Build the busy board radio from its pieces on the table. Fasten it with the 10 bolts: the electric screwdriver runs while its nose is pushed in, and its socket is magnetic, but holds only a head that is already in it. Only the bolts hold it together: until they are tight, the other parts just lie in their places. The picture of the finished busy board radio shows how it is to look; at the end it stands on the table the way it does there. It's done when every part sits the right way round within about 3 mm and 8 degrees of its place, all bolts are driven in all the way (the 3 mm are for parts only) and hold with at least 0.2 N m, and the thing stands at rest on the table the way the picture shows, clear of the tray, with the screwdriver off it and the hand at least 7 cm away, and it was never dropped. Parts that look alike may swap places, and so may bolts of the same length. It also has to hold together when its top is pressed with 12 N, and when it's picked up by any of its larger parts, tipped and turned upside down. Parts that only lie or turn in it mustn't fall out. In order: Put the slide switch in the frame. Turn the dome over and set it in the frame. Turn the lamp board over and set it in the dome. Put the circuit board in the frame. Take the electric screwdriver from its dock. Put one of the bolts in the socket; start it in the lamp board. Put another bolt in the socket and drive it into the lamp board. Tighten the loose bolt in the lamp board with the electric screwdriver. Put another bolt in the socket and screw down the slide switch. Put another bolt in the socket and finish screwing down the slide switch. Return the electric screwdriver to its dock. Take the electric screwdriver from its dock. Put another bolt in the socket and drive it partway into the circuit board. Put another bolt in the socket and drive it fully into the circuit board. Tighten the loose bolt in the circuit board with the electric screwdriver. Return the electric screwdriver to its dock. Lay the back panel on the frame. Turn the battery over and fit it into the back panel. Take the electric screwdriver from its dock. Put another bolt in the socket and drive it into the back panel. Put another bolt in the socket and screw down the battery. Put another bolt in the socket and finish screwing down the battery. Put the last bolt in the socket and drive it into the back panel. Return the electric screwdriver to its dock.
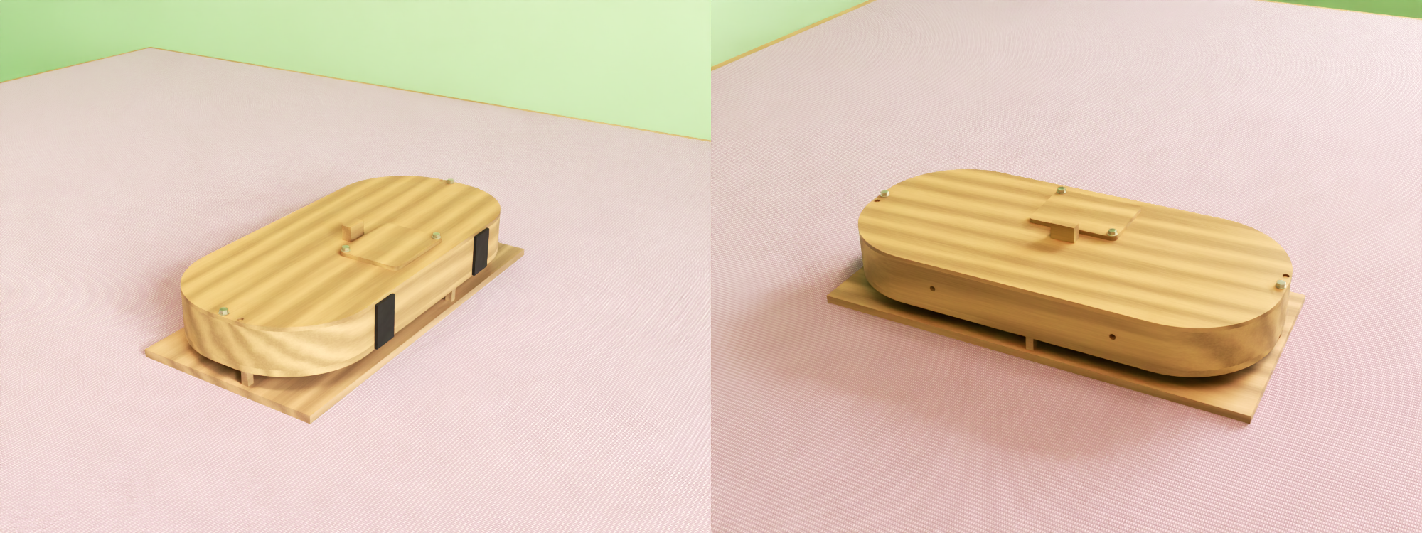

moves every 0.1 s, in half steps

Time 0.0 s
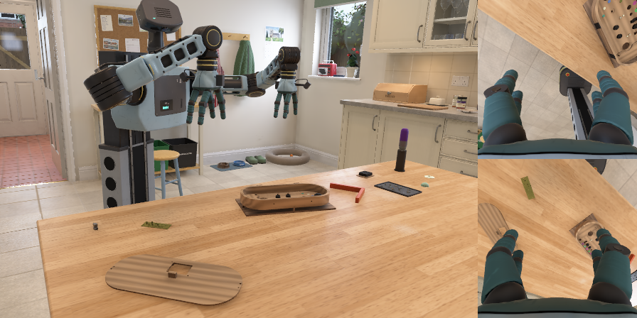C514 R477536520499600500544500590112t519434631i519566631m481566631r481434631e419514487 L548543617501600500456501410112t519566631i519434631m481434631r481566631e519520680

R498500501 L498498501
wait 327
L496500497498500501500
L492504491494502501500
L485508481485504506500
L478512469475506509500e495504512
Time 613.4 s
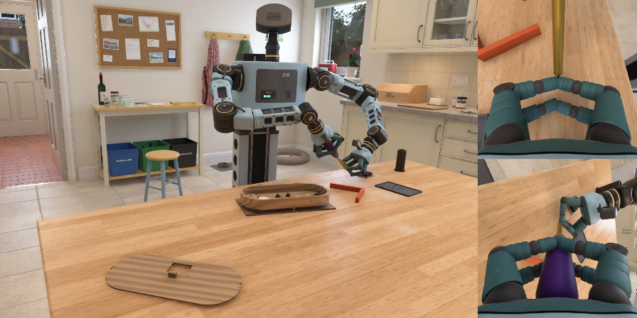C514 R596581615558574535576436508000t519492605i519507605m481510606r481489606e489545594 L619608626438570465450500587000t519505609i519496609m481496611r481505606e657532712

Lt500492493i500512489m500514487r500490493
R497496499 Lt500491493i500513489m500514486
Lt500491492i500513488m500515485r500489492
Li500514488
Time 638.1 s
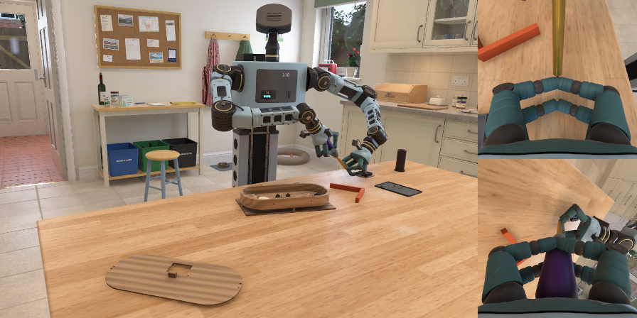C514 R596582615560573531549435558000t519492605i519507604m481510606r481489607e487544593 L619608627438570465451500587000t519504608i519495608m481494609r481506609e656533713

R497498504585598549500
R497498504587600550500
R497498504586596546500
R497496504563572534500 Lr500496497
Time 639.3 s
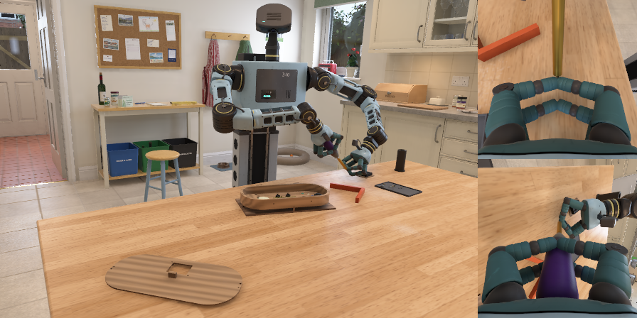C514 R597582616559573533572433519000t519492605i519507604m481510606r481489607e488545594 L619608627438570465451500587000t519504609i519495609m481494609r481506609e656533713

R497494502 Li500505497r500495497
Lt500496497i500505496m500506496r500494496
R496494500 Li500506495
Lm500507495r500493495
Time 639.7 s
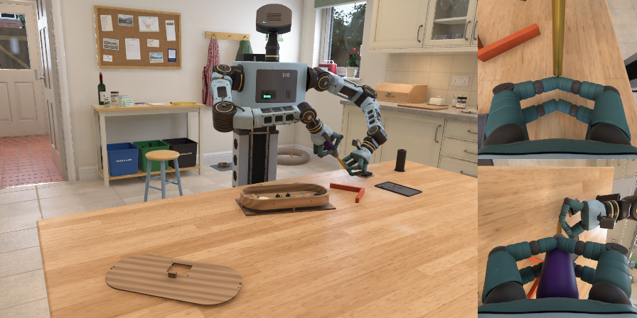C514 R597581616559574533572433520000t519492605i519507604m481510606r481489607e488545594 L619608627438570465451500587000t519504609i519495609m481494609r481506609e656533713

L499498503t500495497i500507495
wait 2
R497496502
Li500507494
hold
R497498502
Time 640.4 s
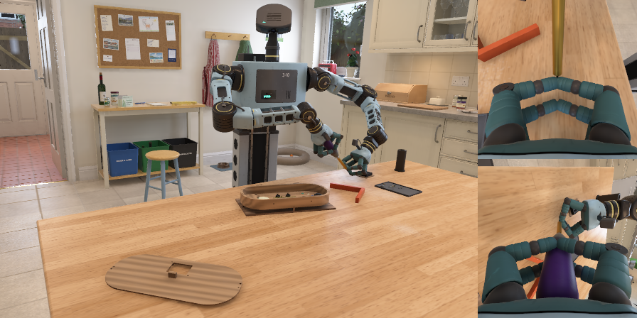C514 R597581616559574533572433520000t519492605i519507604m481510606r481489607e488545594 L619608627438570465451500587000t519504609i519495609m481494609r481505609e656533713

hold
R497500502
R499500503
hold
L496500500t500497497i500505496m500505496r500495496
Lt500499499i500502499m500502499r500498499
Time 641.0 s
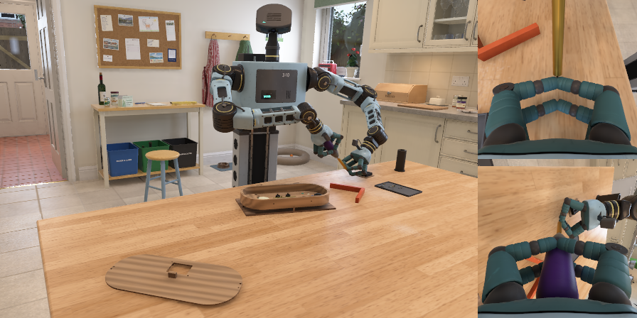C514 R597582616559574533572433520000t519492605i519507604m481510606r481489606e488545594 L619608627438570465451500587000t519504609i519495609m481494609r481506609e656533713

R497500502 Lt500501500i500499500m500499500r500501500
Lt500504500i500496500m500496500r500504500
Lt500506500i500494500m500495500r500505500
Lt500509500i500492500m500494500r500506500
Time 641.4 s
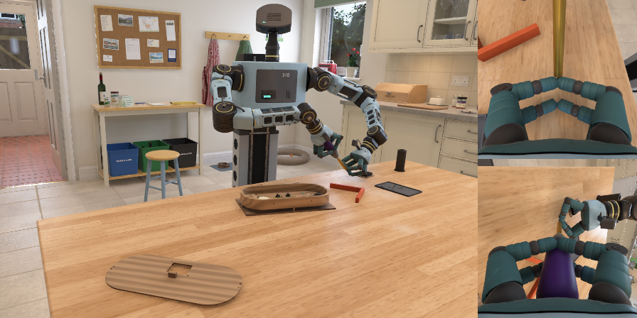C514 R597582616559574533572433520000t519492605i519507604m481510606r481489606e488545594 L618608627438570465451500587000t519506609i519494609m481492609r481508609e656533713

hold
Lt500503500
hold
hold
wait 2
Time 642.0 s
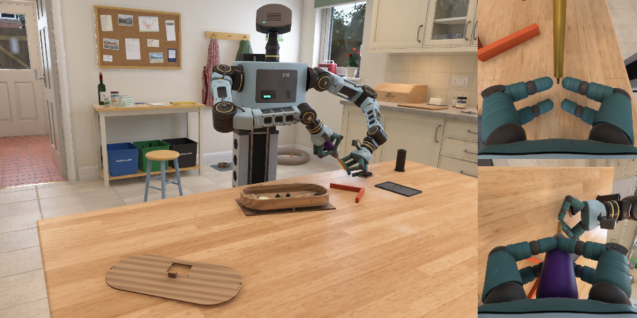C514 R597582616559573533572433520000t519492605i519507604m481510606r481489607e488545594 L618608627438570465451500587010t519513609i519487609m481487609r481513609e656533713

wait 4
R497494502
R496492500
R492488498
R486486496
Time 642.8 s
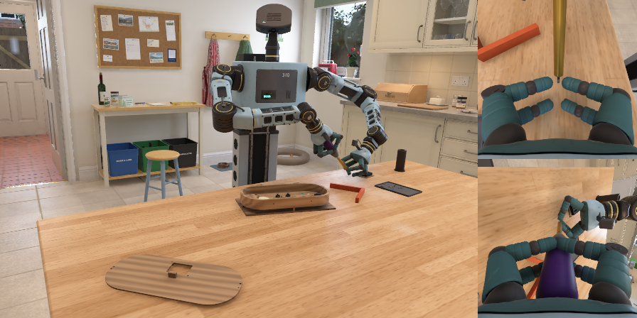C514 R596581616559573533572433520000t519492605i519507604m481510606r481489607e488545594 L618608627438570465451500587010t519513609i519487609m481487609r481513609e656533713

R483482494
R483482494
R485484494
R489488497
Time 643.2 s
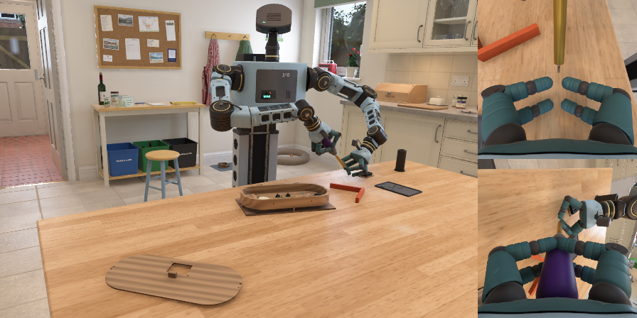C514 R594579615559573533572433520000t519492605i519507604m481510606r481489607e486544593 L618608627438570465451500587010t519513609i519487609m481487609r481513609e656533713

R492492498
hold
hold
hold
hold
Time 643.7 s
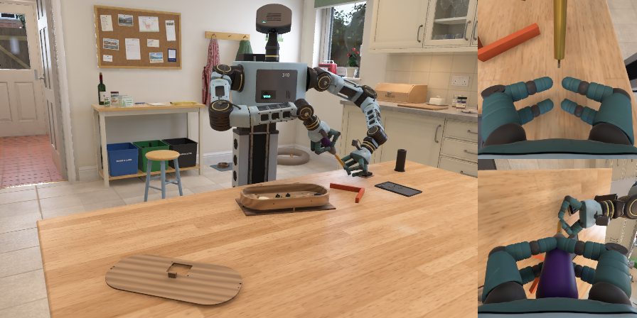C514 R593578614559573533572433520000t519492605i519507604m481510606r481489607e485544593 L618608627438570465451500587010t519513609i519487609m481487609r481513609e656533713

hold
hold
hold
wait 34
R496496500498500501500 L499496503
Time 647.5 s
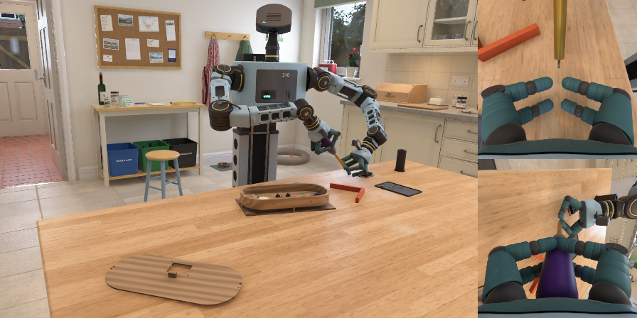C514 R593578614559573533572433520000t519492605i519507604m481510606r481489607e485544593 L618608627438570465451500587010t519513609i519487609m481487609r481513609e656533713

R493492495499502503500 L505494504
R486484487498504505500 L509490504504496500500m500501499r500499499
R474468474500506512500 L519486501513488499500t500498499i500503498m500503498r500497498
R459454459498508517500 L529482495525476500500t500496498i500506497m500506496r500494496
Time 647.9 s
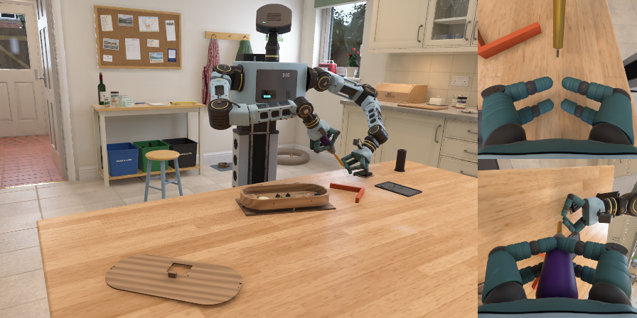C514 R591576612557576531574436519000t519492605i519507604m481510606r481489607e484542592 L620607627439571465448498586010t519513609i519487609m481487609r481512609e657531713

R446444441499512523500 L539480487539460496500t500495497i500508495m500508495r500492495
R434444427498516529500 L544484480551444497500t500501501i500499501m500499501r500501501
R426448418499518531500 L547488469559428494500
R420458414497518531500 L548496464562418493500
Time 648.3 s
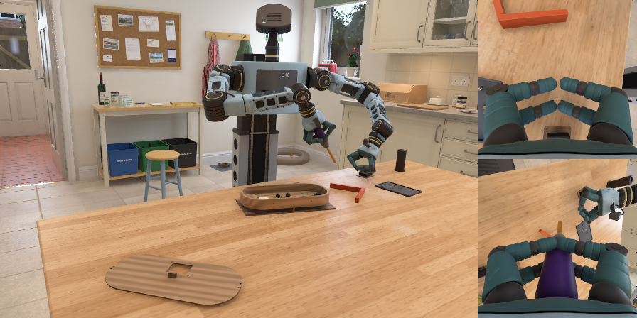C514 R581567601548584526584448513000t519492605i519507604m481510606r481489607e480534589 L628605624450581470426478564005t519511608i519490607m481491607r481509607e658529710

R416472412497520531500 L548498459562412488500t500501501
R418484411495520532500e473456492 L546500460558408486500i500499501
R419492408495520532500 L547498462552406482500
R419496408494520531500r500513489 L547498462548402480500
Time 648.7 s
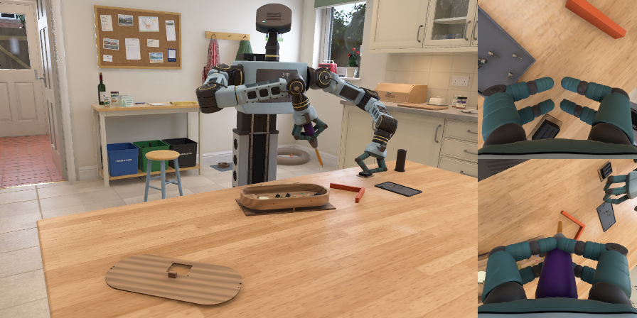C514 R569564587537591521592462504000t519492605i519507604m481510606r481489607e475527587 L636605618467592479406470516008t519512609i519488609m481488609r481512609e657537703

R419498408493522532500 L547498462543400478500
R416498407492522530500 L546500460536400475500
R413498407490522531500 L542506460529408474500
R409498407490522531500 L537512463525420475500
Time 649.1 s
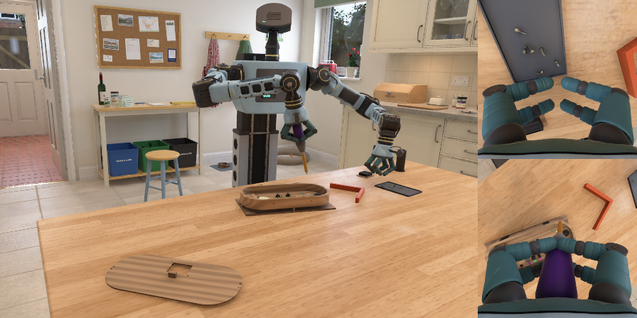C514 R553564569520597512598480492000t519492605i519507604m481510606r481489607e471522587 L646605611491599491415487448008t519512609i519488609m481488609r481512609e654545692

R410500409489522529500 L526518472516438480500
R412500409488522527500e492474498 L518520483512456484500
R418506415487520526500 L508520493506476490500
R425512423489518525500 L502516499
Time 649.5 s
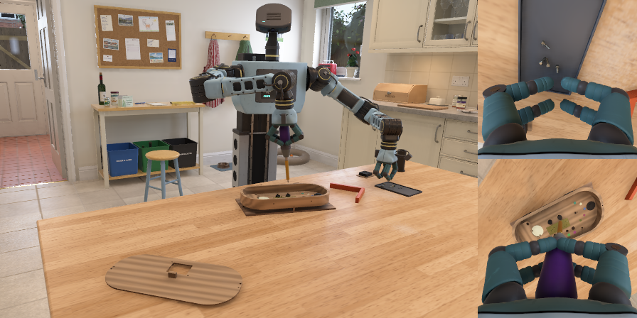C514 R538565553506600505598495480000t519492605i519507604m481510606r481489607e469518587 L650609607502600499434500424008t519512609i519488609m481488609r481512609e651549684

R441522439490516519500 L498510501
R458532457492512514500
R477538476
R490538490
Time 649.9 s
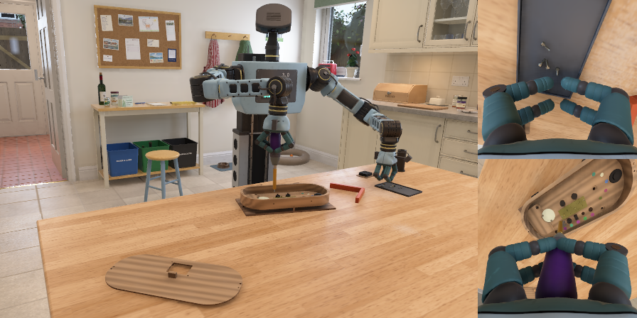C514 R530570544497600500596503473000t519492605i519507604m481510606r481489607e469519587 L650610607503600499435501424008t519512609i519488609m481488609r481512609e651550684

R495530498
R497522502
R497512504
hold
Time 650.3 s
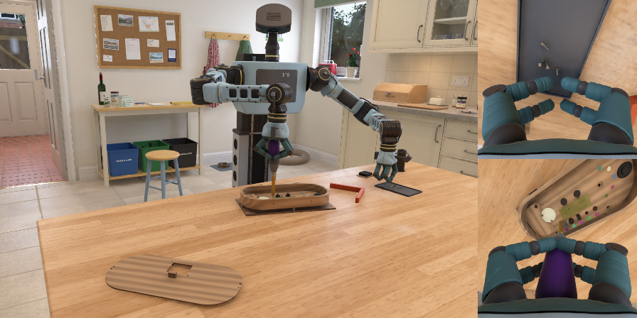C514 R530575544496600500596504473000t519492605i519507604m481510606r481489607e469521587 L650610607503600499435501424008t519512609i519488609m481488609r481512609e651550684

hold
hold
hold
hold
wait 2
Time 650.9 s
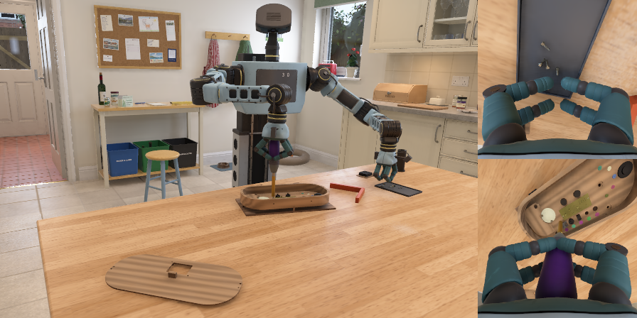C514 R530575544496600500596504473000t519492605i519507604m481510606r481489607e469521587 L650610607503600499435501424008t519512609i519488609m481488609r481512609e651550684

R500496500
R503496496
R508498493
R512498489
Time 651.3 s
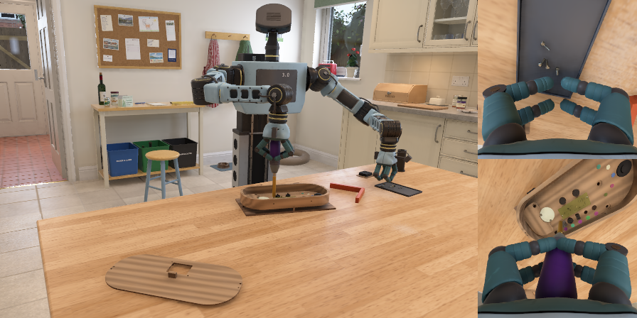C514 R531575543496600500596504473000t519492605i519507604m481510606r481489607e470521587 L650610607503600499435501424008t519512609i519488609m481488609r481512609e651550684

R514498488
R514498488
R511502491
R506506494
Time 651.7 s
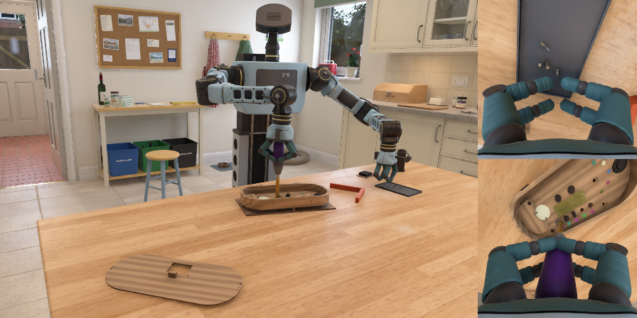C514 R533575540496600500596504473000t519492605i519507604m481510606r481489607e474521586 L650610607503600499435501424008t519512609i519488609m481488609r481512609e651550684

R502508499
R498506501
R497504502
hold
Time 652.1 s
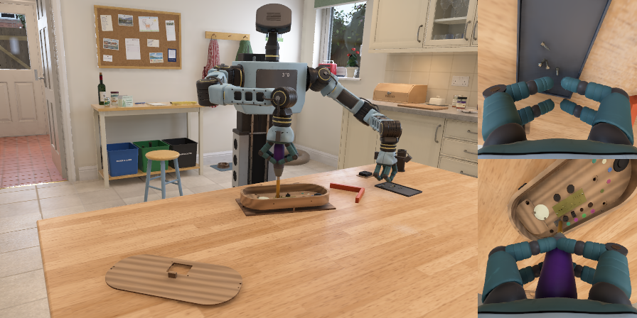C514 R533577540496600500596504473000t519492605i519507604m481510606r481489607e475522586 L650610607503600499435501424008t519512609i519488609m481488609r481512609e651550684

hold
R499498503
R499498503
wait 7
R499498503
hold
hold
R497498504
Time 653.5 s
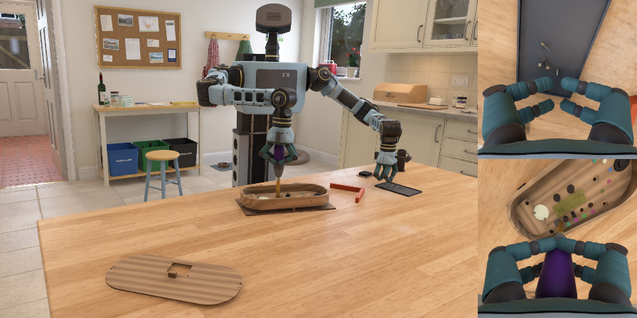C514 R533577540496600500596504473000t519492605i519507604m481510606r481489607e475522586 L650610607503600499435501424008t519512609i519488609m481488609r481512609e651550684

hold
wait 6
R499498503
R499500503
hold
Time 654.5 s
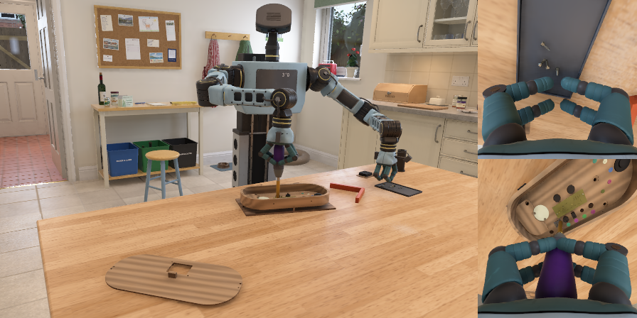C514 R533578540496600500596504473000t519492605i519507604m481510606r481489607e475522586 L650610607503600499435501424008t519512609i519488609m481488609r481512609e651550684

hold
hold
hold
hold
R498498501
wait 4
R499498503
R499500503
hold
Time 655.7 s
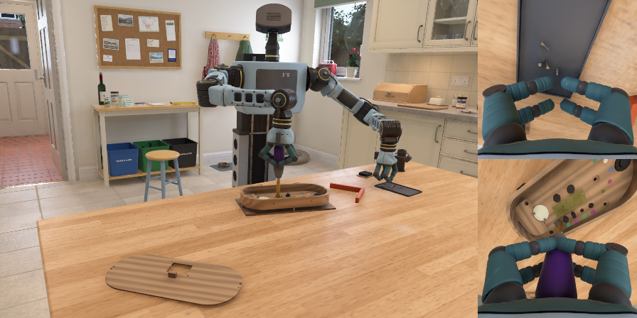C514 R533578540496600500596504473000t519492605i519507604m481510606r481489607e475522586 L650610607503600499435501424008t519512609i519488609m481488609r481512609e651550684

R497500504
R497498506
R498498508
hold
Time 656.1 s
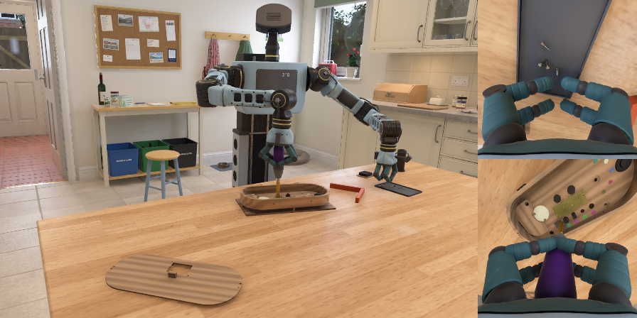C514 R533579541496600499596503473000t519492605i519507604m481510606r481489607e474522587 L650610607503600499435501424008t519512609i519488609m481488609r481512609e651550684

hold
R498500501
R499500498
R500500496
R499500494
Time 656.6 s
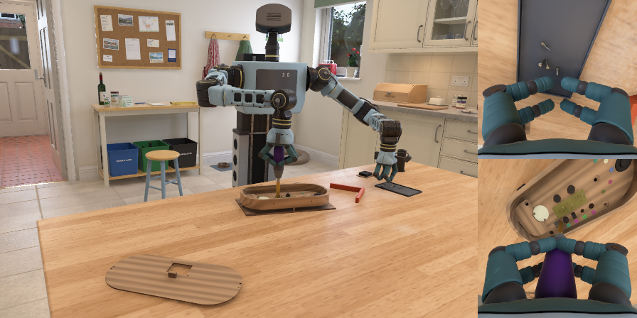C514 R533579540496600500596503473000t519493605i519507604m481510606r481489607e475522587 L650610607503600499435501424008t519512609i519488609m481488609r481512609e651550684

Rt500506496i500492494
hold
R497500504
R496500505
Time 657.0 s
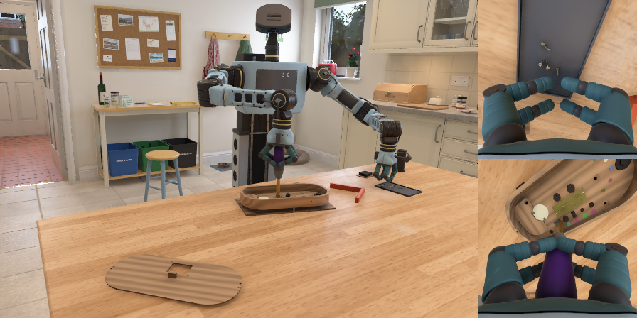C514 R533579540496600500596504473000t519493605i519507604m481510606r481489607e475522586 L650610607503600499435501424008t519512609i519488609m481488609r481512609e651550684

R493500504
hold
hold
hold
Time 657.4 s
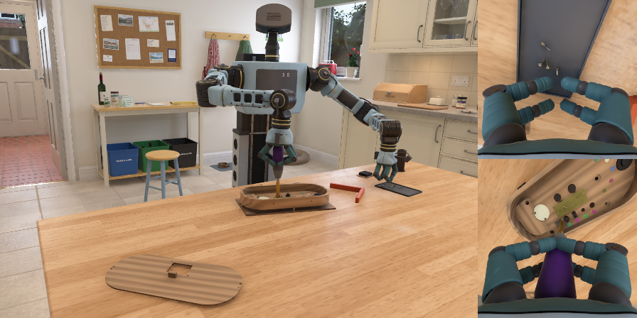C514 R533579540496600500596503473000t519493605i519507604m481510606r481489607e474523587 L650610607503600499435501424008t519512609i519488609m481488609r481512609e651550684

R502502503
R505502504
R506502506
R505502504
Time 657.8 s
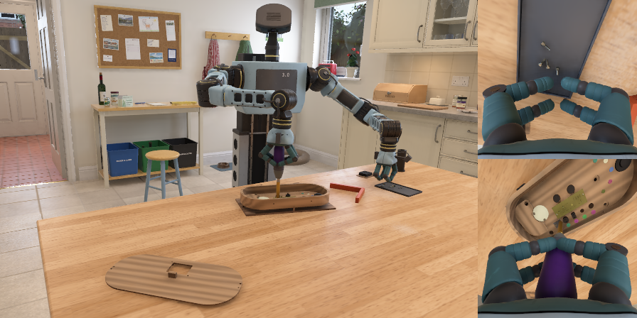C514 R534579540496600500596503472000t519493605i519507604m481510606r481489607e475523587 L650610607503600499435501424008t519512609i519488609m481488609r481512609e651550684

R504500503
R500500500
R496500500
hold
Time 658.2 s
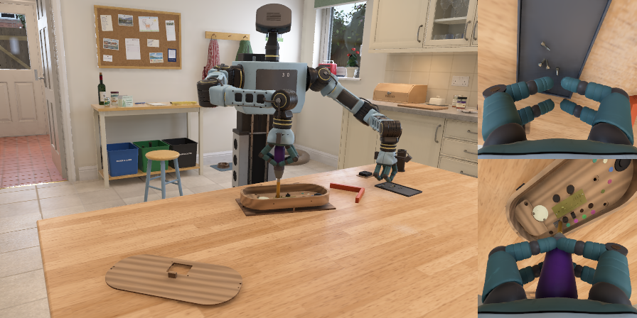C514 R534579540496600500596504472000t519493605i519507604m481510606r481489607e475523586 L650610607503600499435501424008t519512609i519488609m481488609r481512609e651550684

hold
hold
R498502501
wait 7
R498504501
hold
hold
R499504503
R499506503
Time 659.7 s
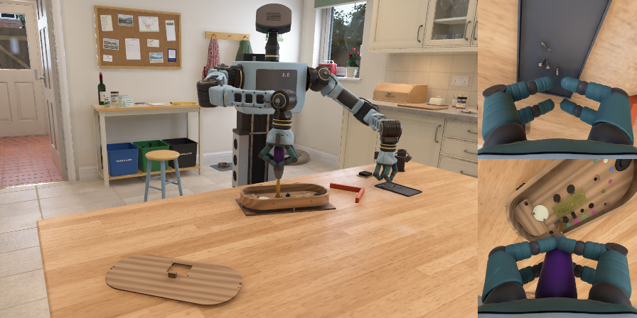C514 R534579540496600500596503473000t519493605i519507604m481510606r481489607e475523587 L650610607503600499435501424008t519512609i519488609m481488609r481512609e651550684

hold
hold
hold
R498506501
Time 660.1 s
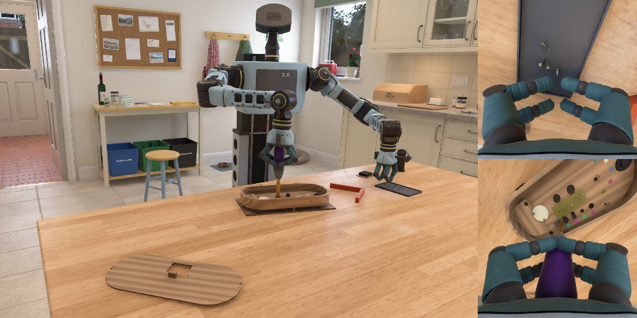C514 R534579540496600500596503473000t519493605i519507604m481510606r481489607e475523587 L650610607503600499435501424008t519512609i519488609m481488609r481512609e651550684

hold
hold
hold
hold
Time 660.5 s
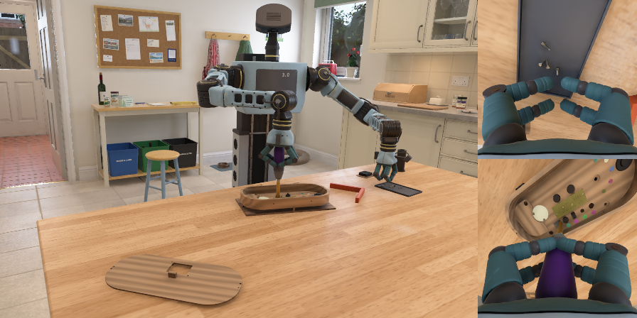C514 R534579540496600500596503473000t519493605i519507604m481510606r481489607e475523587 L650610607503600499435501424008t519512609i519488609m481488609r481512609e651550684

hold
hold
R498506501
hold
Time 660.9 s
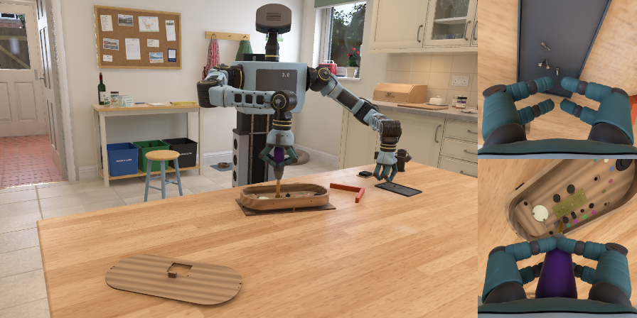C514 R534580540496600500596503473000t519493605i519507604m481510606r481489607e475523587 L650610607503600499435501424008t519512609i519488609m481488609r481512609e651550684

hold
hold
hold
hold
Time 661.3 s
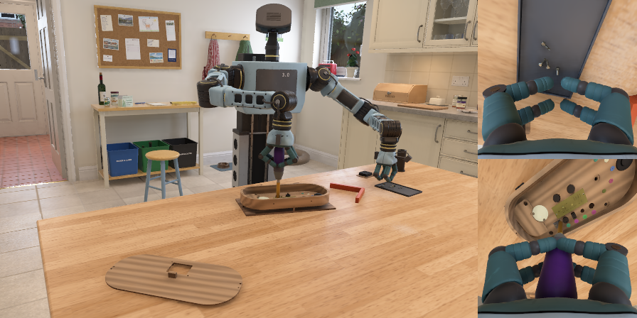C514 R534580540496600500596503473000t519493605i519507604m481510606r481489607e475523587 L650610607503600499435501424008t519512609i519488609m481488609r481512609e651550684

hold
hold
hold
hold
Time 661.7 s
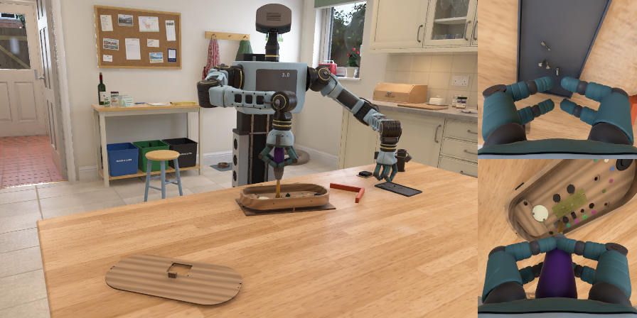C514 R534580540496600500596503473000t519493605i519507604m481510606r481489607e475523587 L650610607503600499435501424008t519512609i519488609m481488609r481512609e651550684

hold
R497506504
hold
hold
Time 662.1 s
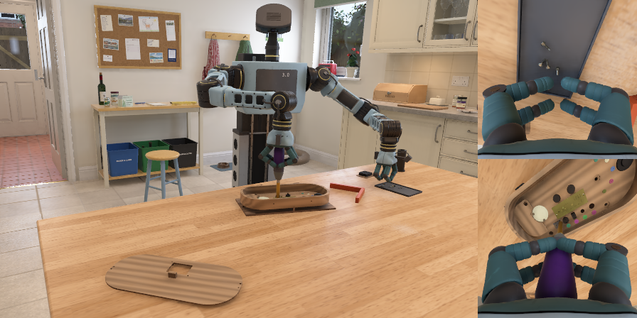C514 R534580540496600499596503473000t519493605i519507604m481510606r481489607e475523587 L650610607503600499435501424008t519512609i519488609m481488609r481512609e651550684

hold
R498506501
hold
hold
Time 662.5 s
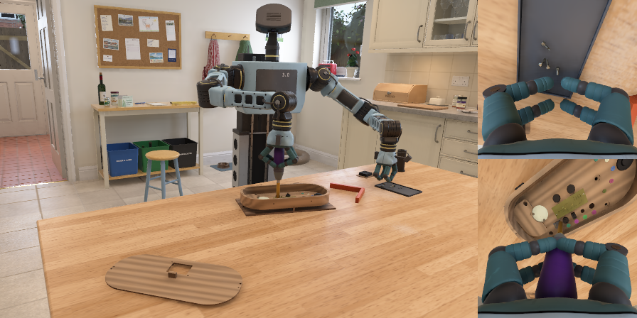C514 R534580540496600499596503473000t519493605i519507604m481510606r481489607e475523587 L650610607503600499435501424008t519512609i519488609m481488609r481512609e651550684

hold
R498506501
hold
hold
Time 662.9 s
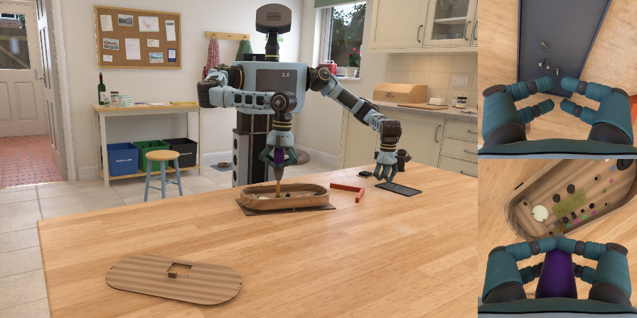C514 R534580540496600500596503473000t519493605i519507604m481510606r481489607e475523587 L650610607503600499435501424008t519512609i519488609m481488609r481512609e651550684

hold
hold
R497506504
hold
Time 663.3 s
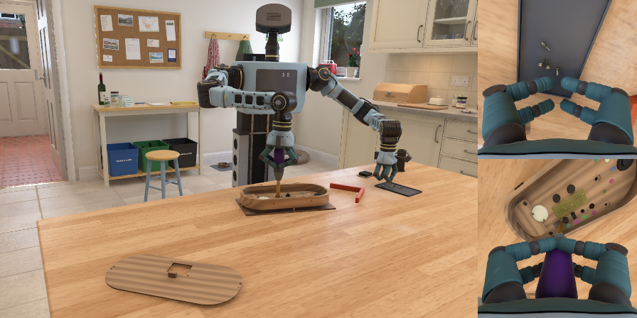C514 R534580540496600499596503473000t519492605i519507604m481511606r481489607e475523587 L650610607503600499435501424008t519512609i519488609m481488609r481512609e651550684

hold
hold
R498506501
R498506501
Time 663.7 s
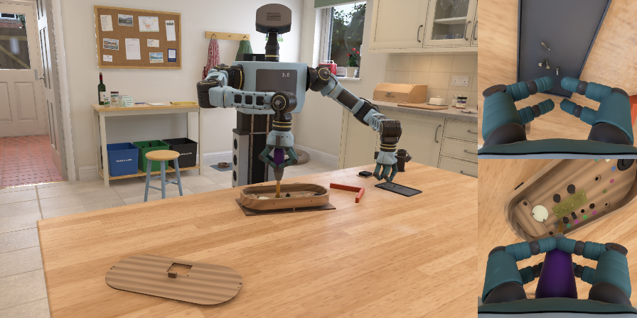C514 R534580540496600499596503473000t519492605i519506604m481511606r481489607e475523587 L650610607503600499435501424008t519512609i519488609m481488609r481512609e651550684

hold
hold
hold
hold
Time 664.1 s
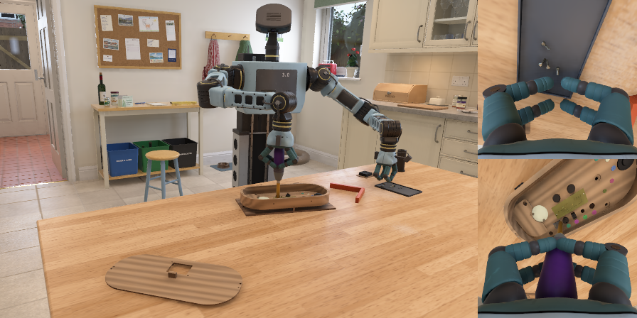C514 R534581540496600499596503473000t519492605i519506604m481511606r481489607e475523587 L650610607503600499435501424008t519512609i519488609m481488609r481512609e651550684

hold
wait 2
R498502501
R498496501
R487496501502500487500
